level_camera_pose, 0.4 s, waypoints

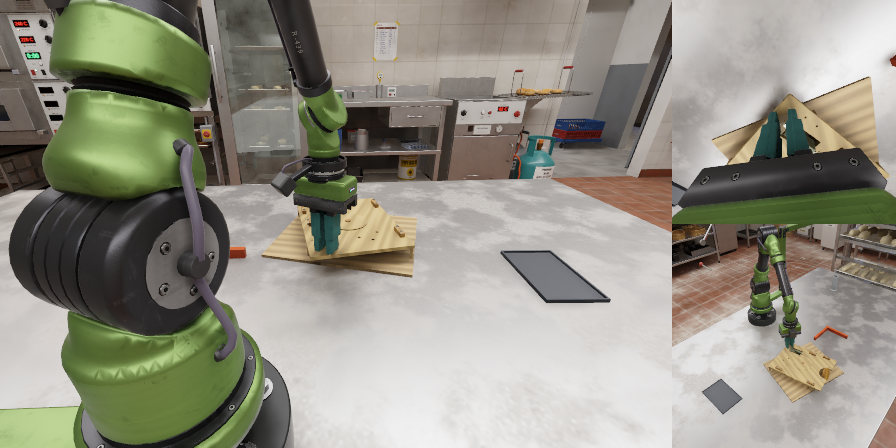R -20 264 481, 0 100 0, -88 0 47, 13. Camera 314, -1 43 90, 100 1 0
R495566370500600500412500547013

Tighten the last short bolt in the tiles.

R496566370500600500400500499013
